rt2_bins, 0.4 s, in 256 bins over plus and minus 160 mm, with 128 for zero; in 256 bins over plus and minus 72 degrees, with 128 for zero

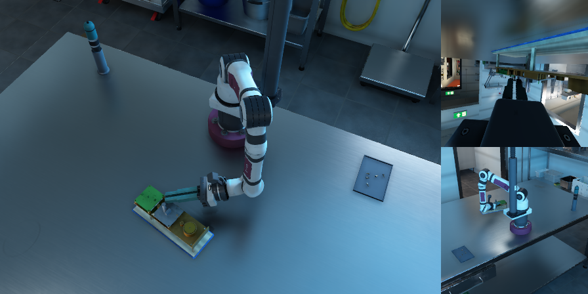R 366 -33 76, 47 -85 -23, 88 48 2, 6. Camera 804 348 1128, -52 -25 -82, -44 90 0

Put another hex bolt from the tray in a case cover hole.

0 128 127 126 129 128 127 255
